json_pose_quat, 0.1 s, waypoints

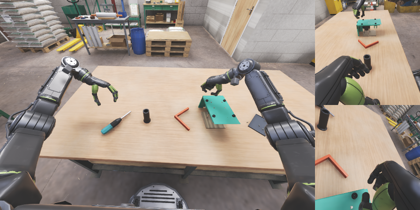R 612 -286 933, 0 0 -100, 60 80 0, 11, tips 17 29 106, 17 66 108, 7 43 74, -10 41 66, -21 39 59. L 498 280 964, -49 -20 -85, -38 93 0, 63, tips 15 -8 124, 21 -86 126, 4 -86 125, -12 -87 121, -27 -89 109. Base. Head 2 47. Camera 104 3 1369, 68 2 -73, 3 -100 0
{"right": {"position": [0.612, -0.286, 0.933], "rotation": [0.002, -0.316, -0.949, 0.000], "gripper": 0.011, "thumb": [0.017, 0.029, 0.106], "index": [0.017, 0.066, 0.108], "middle": [0.007, 0.043, 0.074], "ring": [-0.010, 0.041, 0.066], "little": [-0.021, 0.039, 0.059]}, "left": {"position": [0.498, 0.280, 0.964], "rotation": [0.271, 0.185, -0.943, 0.051], "gripper": 0.063, "thumb": [0.015, -0.008, 0.124], "index": [0.021, -0.086, 0.126], "middle": [0.004, -0.086, 0.125], "ring": [-0.012, -0.087, 0.121], "little": [-0.027, -0.089, 0.109]}, "base": [0.000, 0.000, 0.000], "head": [0.034, 0.819]}

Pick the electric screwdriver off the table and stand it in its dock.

{"right": {"rotation": [0.003, -0.318, -0.948, 0.000], "index": [0.017, 0.065, 0.108]}, "left": {"position": [0.495, 0.283, 0.956], "rotation": [0.252, 0.150, -0.955, 0.037], "thumb": [0.015, -0.007, 0.124]}, "head": [0.043, 0.834]}
